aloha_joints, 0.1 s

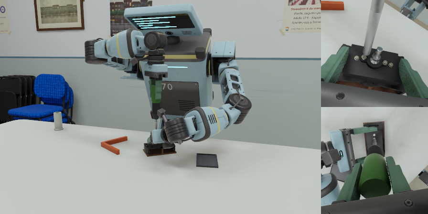R joints 129 8 -84 91 -80 97 128, 462 26 236, 0 -1 -100, -70 -71 1, 37. L joints 88 18 -67 63 119 -101 80, 455 41 52, -72 -53 -46, -59 81 0, 79. Torso joints 371. Base. Camera 1408 363 397, -93 -31 -20, -32 95 0
[1.536, 0.309, -1.165, 1.097, 2.082, -1.758, 1.402, 0.72, 2.258, 0.148, -1.468, 1.584, -1.399, 1.700, 2.237, 0.34, 0.371, 0.000, 0.000, 0.000]

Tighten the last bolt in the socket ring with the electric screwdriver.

[1.533, 0.308, -1.169, 1.096, 2.072, -1.751, 1.401, 0.59, 2.250, 0.151, -1.473, 1.587, -1.407, 1.693, 2.235, 0.00, 0.371, 0.000, 0.000, 0.000]
